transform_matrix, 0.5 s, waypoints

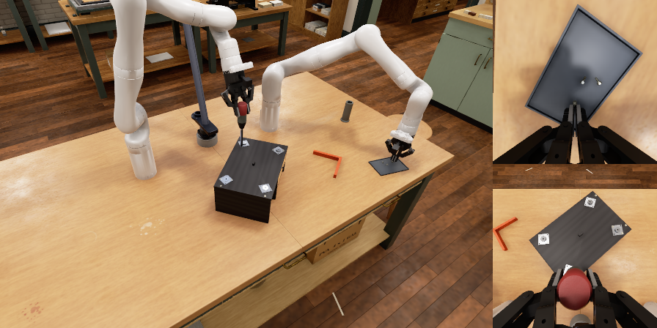R 266 26 314, 42 1 -91, 1 -100 0, 35. L 582 657 28, 1 0 -100, -96 -28 -1, 2. Camera 1112 -519 932, -62 42 -66, 54 84 2
right matrix: 0.910 0.005 0.415 0.266 0.003 -1.000 0.006 0.026 0.415 -0.004 -0.910 0.314; gripper: 0.035
left matrix: 0.280 -0.960 0.007 0.582 -0.960 -0.280 0.003 0.657 -0.001 -0.007 -1.000 0.028; gripper: 0.002

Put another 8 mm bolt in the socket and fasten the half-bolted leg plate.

right matrix: 0.911 0.006 0.413 0.266 0.002 -1.000 0.010 0.027 0.413 -0.009 -0.910 0.339; gripper: 0.026
left matrix: 0.237 -0.971 -0.025 0.578 -0.971 -0.236 -0.046 0.635 0.038 0.035 -0.999 0.084; gripper: 0.000
